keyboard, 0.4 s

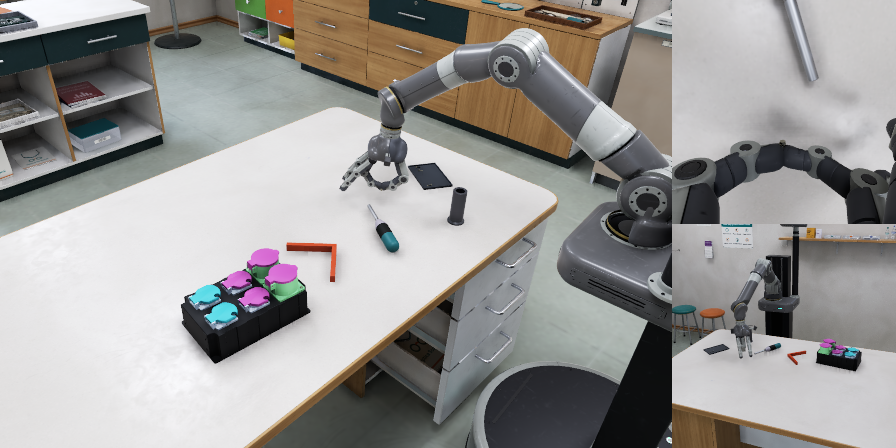R 142 876 1449, -9 100 0, -99 -9 14, 0, tips 0 -11 158, 30 109 169, 0 6 160, -30 109 169. Base. Camera 915, 1 57 82, 100 -1 0

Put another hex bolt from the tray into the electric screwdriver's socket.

> a37 f10 s40 i1 q20 index 0 1 -1 ring 0 1 -1
